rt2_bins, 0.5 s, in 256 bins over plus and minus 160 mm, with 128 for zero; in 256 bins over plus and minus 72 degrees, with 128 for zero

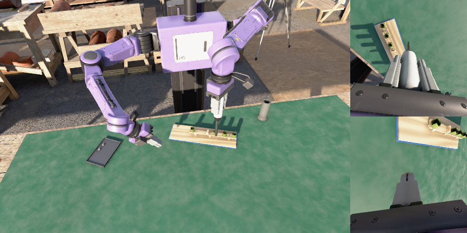R 542 -227 70, -5 63 -78, 10 78 62, 2. L 578 13 264, 0 0 -100, 68 -73 0, 32. Base. Camera 1143 -174 779, -73 4 -68, 11 99 -7

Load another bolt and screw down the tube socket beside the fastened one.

0 144 220 131 142 189 89 255 128 128 128 128 128 128 255 128 128 128
